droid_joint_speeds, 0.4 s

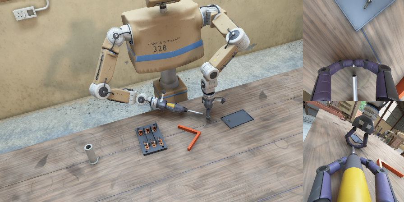R joints 34 37 -117 106 44 -4 98, 267 -21 44, 50 83 -24, 84 -39 38, 26, tips 0 -22 146, 0 21 146. L joints 88 3 -125 91 -55 -3 -33, 342 109 -2, 0 0 -100, 86 -51 0, 0, tips 0 8 129, 0 -7 129. Torso joints 497. Base. Camera 1372 -416 1025, -78 16 -61, 29 95 -12

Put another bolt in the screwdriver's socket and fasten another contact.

[-0.01, -0.12, 0.00, -0.15, 0.03, -0.01, -0.19, 0.91, 0.000, 0.000, 0.000, 0.000, 0.000, 0.000, 0.00, 0.00, 0.00, 0.02, 0.00, -0.01, 0.01, 1.00, 0.000, 0.000, 0.000, 0.000, 0.000, 0.000, 0.001, 0.000, 0.000, 0.000]
